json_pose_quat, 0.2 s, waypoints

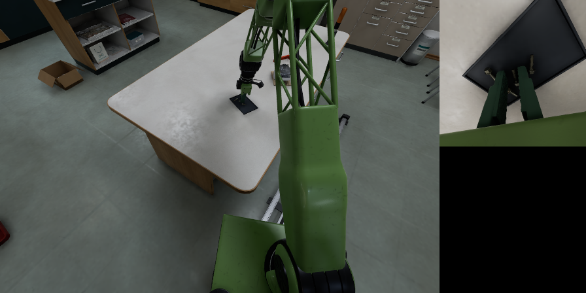R 842 224 7, 0 6 -100, -98 -22 -1, 17. Base. Head 10 55. Camera 11 207 724, 57 10 -82, 17 -98 0
{"arm": {"position": [0.842, 0.224, 0.007], "rotation": [0.021, -0.780, 0.625, 0.019], "gripper": 0.017}, "base": [0.000, 0.000, 0.000], "head": [0.174, 0.959]}

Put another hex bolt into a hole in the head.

{"arm": {"position": [0.842, 0.224, 0.005]}}
